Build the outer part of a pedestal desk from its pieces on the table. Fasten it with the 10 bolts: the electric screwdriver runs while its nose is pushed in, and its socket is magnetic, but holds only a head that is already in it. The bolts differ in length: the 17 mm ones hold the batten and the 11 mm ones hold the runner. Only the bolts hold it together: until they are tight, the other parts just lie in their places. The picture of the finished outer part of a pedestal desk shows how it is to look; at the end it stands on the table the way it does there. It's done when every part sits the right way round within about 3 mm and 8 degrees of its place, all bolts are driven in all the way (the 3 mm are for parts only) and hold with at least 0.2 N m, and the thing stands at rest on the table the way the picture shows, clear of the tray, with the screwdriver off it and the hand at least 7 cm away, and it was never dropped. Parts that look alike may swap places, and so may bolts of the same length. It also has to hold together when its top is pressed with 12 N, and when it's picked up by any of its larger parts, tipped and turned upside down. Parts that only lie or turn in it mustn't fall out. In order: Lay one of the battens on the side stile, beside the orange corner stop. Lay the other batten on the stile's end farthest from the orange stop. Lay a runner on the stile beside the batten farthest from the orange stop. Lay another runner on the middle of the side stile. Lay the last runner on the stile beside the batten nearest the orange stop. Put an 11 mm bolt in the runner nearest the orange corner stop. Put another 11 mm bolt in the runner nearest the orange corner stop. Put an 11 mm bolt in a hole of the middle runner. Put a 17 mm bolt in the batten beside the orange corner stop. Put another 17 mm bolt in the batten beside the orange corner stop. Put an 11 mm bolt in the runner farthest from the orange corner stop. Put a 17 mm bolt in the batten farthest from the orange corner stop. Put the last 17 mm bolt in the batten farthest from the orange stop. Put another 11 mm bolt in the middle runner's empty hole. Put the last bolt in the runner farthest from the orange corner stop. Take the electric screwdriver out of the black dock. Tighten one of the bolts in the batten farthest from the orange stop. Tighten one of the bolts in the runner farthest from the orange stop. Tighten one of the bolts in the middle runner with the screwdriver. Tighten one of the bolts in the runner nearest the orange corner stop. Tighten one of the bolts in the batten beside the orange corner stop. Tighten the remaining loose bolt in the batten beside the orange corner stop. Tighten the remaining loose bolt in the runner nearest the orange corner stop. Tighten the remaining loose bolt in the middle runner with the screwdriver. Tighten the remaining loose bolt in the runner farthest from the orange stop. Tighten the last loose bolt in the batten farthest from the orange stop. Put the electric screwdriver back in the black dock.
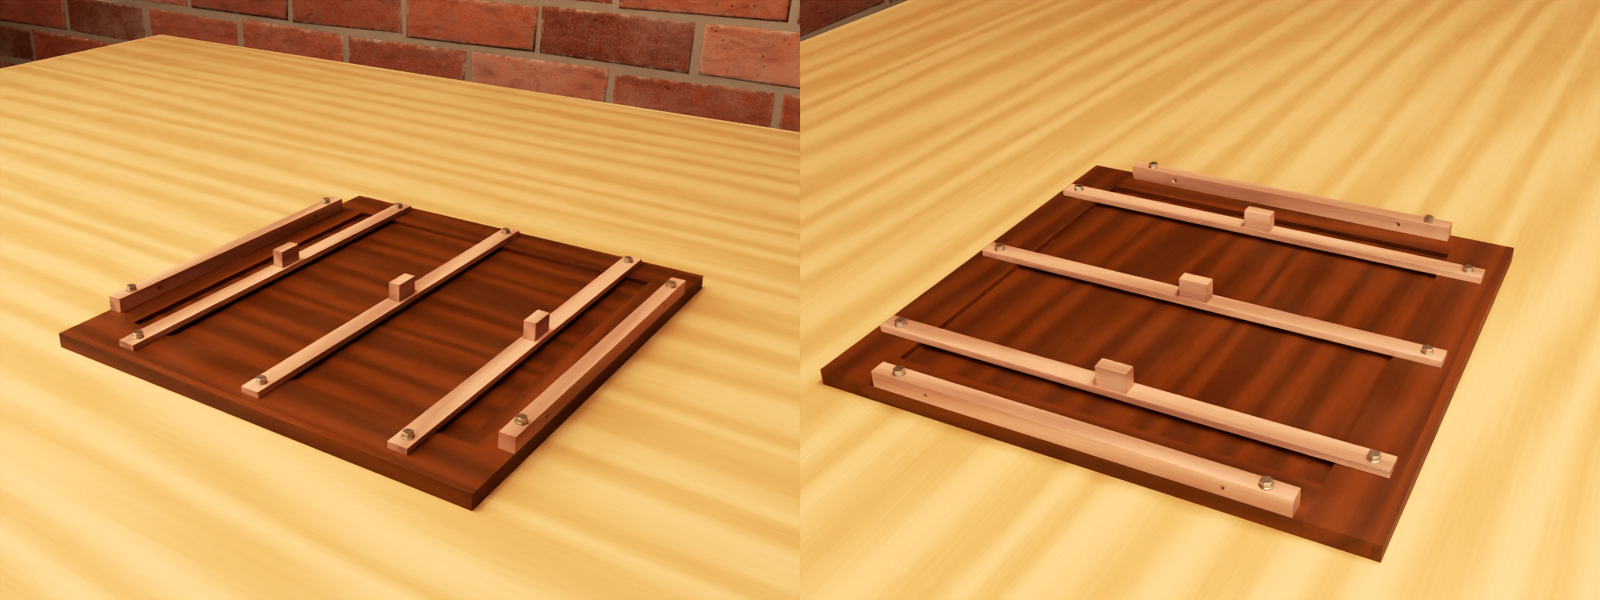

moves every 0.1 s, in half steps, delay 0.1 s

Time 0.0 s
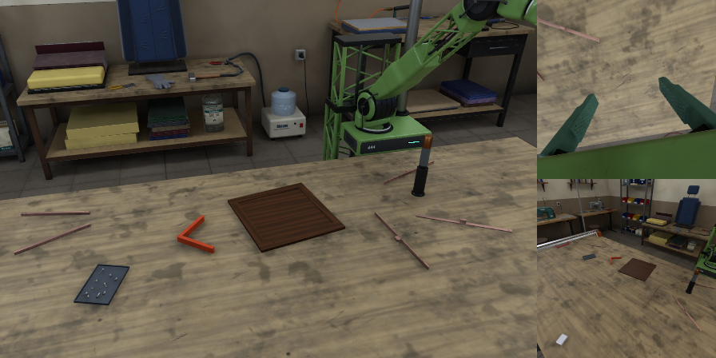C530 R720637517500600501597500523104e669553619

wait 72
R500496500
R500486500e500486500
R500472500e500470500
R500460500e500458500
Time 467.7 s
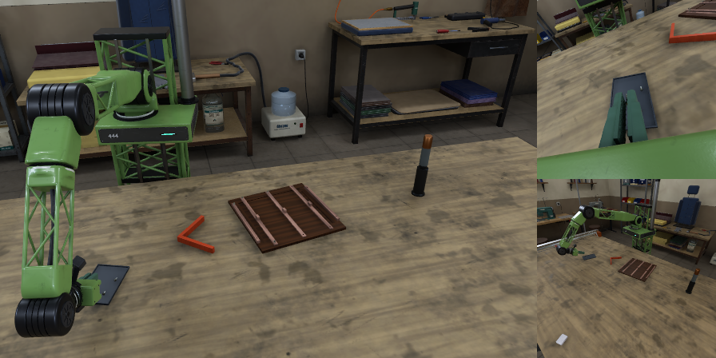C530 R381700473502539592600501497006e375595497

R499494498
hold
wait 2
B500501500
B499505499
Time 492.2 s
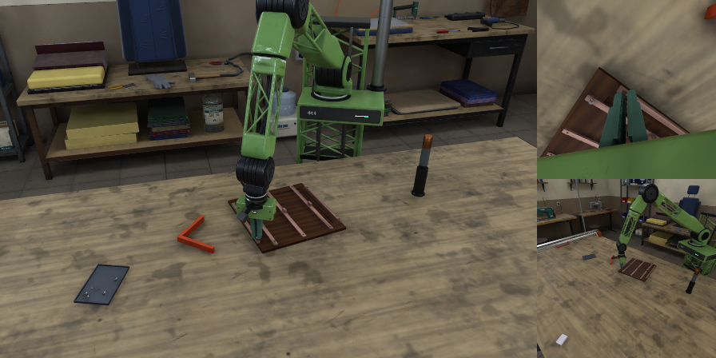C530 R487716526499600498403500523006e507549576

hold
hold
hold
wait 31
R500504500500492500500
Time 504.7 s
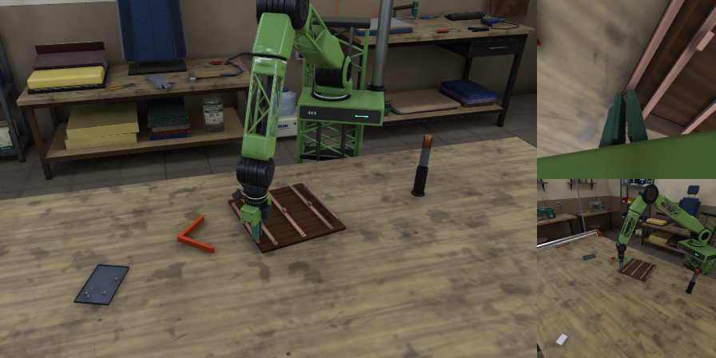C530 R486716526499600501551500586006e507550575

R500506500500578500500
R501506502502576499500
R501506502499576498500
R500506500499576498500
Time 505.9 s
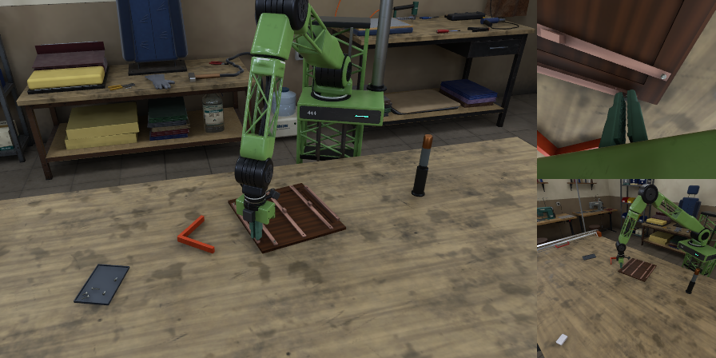C530 R486716526501600501581500441006e506550575

R502506499500578500500
R502506499500578500500
R500504500499576498500
R500504500499576498500
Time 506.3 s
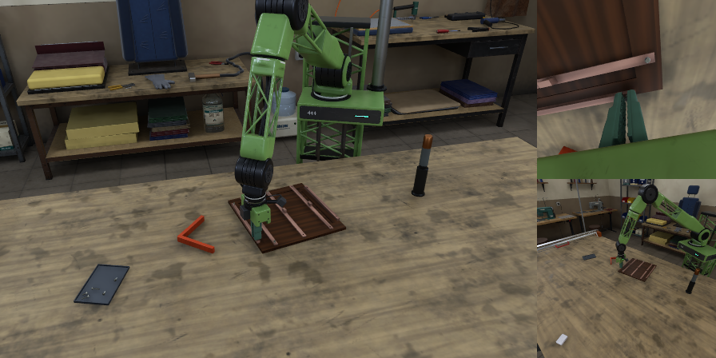C530 R486716526501600501537500407006e506550575

R500504500500576500500
R500504500502576499500
R502504499500578500500
R502504499500578500500
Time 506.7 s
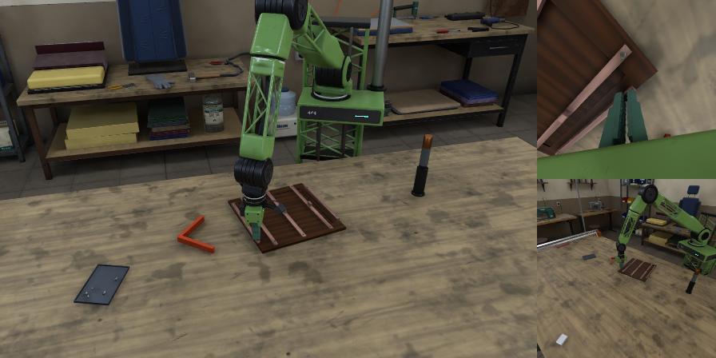C530 R486716526502600500483500402006e506550575

R502504499500576500500
R500502500500576500500
R499500498500576500500
R500498500500576500500
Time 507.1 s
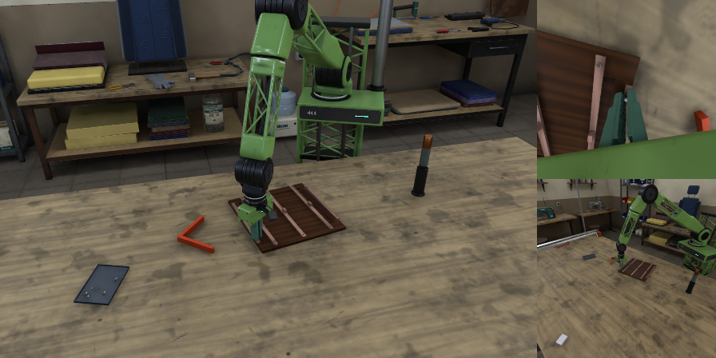C530 R486716526501600499433500426006e506550575

R500496500500576500500
R502496499500576500500
R502496499500576500500
R500496500500572500500
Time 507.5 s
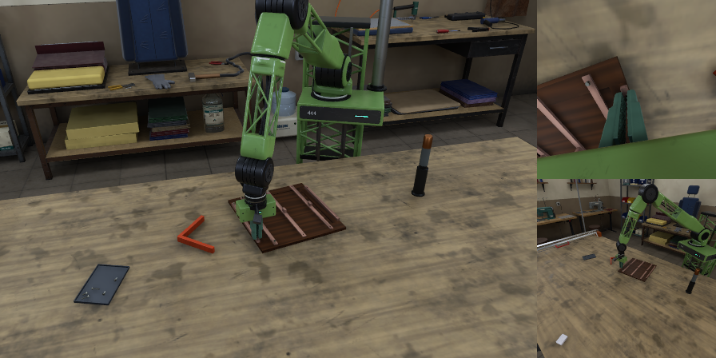C530 R487716526501600499404500473006e506550576

R499496498500566500500
R499498498500554500500
R500500500500536500500
R500498500500520500500
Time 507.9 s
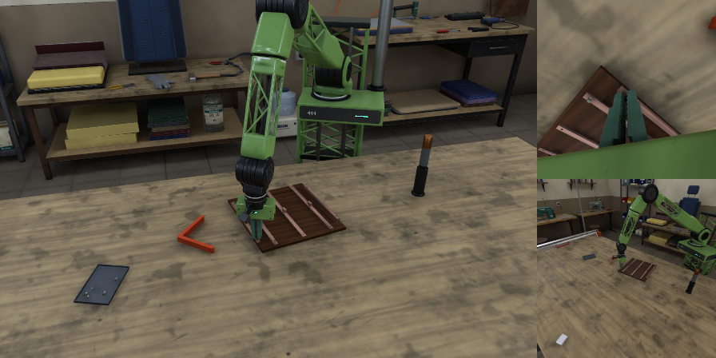C530 R487716526500600499402500518006e507549576

hold
R500498500500502500500
hold
hold
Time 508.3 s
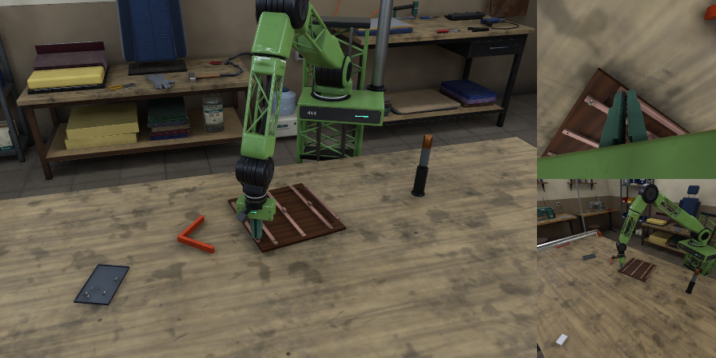C530 R487715526500600499403500524006e507549576

hold
hold
hold
hold
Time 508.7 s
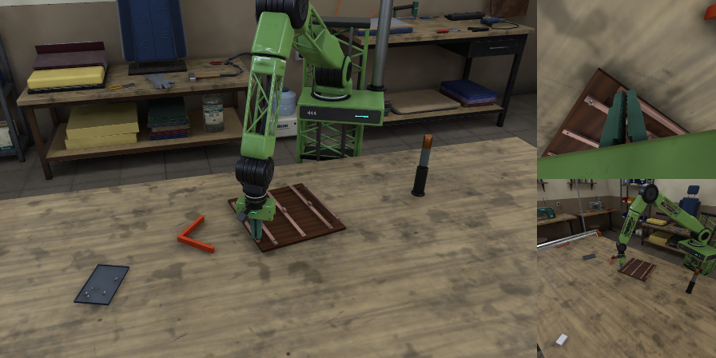C530 R487715526500600499403500523006e507549576

hold
R500500500
R500502500
R500502500
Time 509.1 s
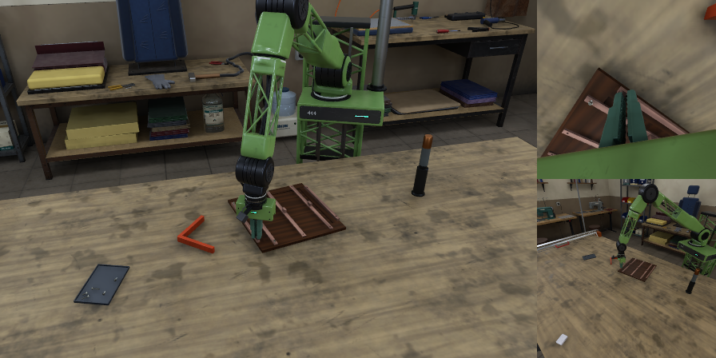C530 R487716526500600499403500523006e506549576

R500502500
R498502501
hold
hold
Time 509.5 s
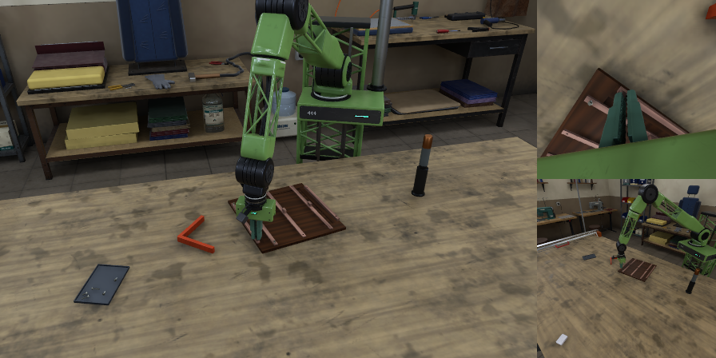C530 R486716526500600499403500523006e506550575

hold
hold
hold
hold
